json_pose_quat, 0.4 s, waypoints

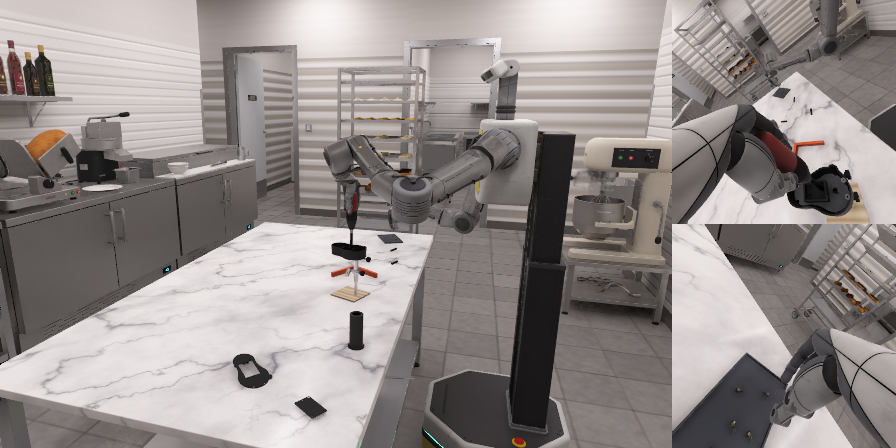R 527 -582 806, 0 0 -100, 51 -86 0, 3, tips 17 37 122, 19 65 124, 7 47 80, -11 44 72. L 541 224 1077, -1 -4 -100, 0 100 -4, 29, tips 16 -32 133, 25 -76 135, 7 -77 135, -11 -72 131. Base. Camera 140 1751 1424, 28 -93 -24, -96 -29 0
{"right": {"position": [0.527, -0.582, 0.806], "rotation": [0.000, -0.964, -0.265, 0.001], "gripper": 0.003, "thumb": [0.017, 0.037, 0.122], "index": [0.019, 0.065, 0.124], "middle": [0.007, 0.047, 0.080], "ring": [-0.011, 0.044, 0.072]}, "left": {"position": [0.541, 0.224, 1.077], "rotation": [0.004, 0.001, -1.000, 0.022], "gripper": 0.029, "thumb": [0.016, -0.032, 0.133], "index": [0.025, -0.076, 0.135], "middle": [0.007, -0.077, 0.135], "ring": [-0.011, -0.072, 0.131]}, "base": [0.000, 0.000, 0.000]}

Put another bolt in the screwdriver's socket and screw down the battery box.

{"right": {"position": [0.527, -0.581, 0.807], "rotation": [0.000, -0.964, -0.267, 0.004], "gripper": 0.004, "thumb": [0.017, 0.036, 0.122], "index": [0.018, 0.065, 0.124], "ring": [-0.011, 0.043, 0.071]}, "left": {"position": [0.542, 0.225, 1.090], "rotation": [0.003, 0.001, -1.000, 0.022], "gripper": 0.014, "thumb": [0.018, -0.070, 0.116], "index": [0.022, -0.050, 0.126], "middle": [0.006, -0.064, 0.131]}}
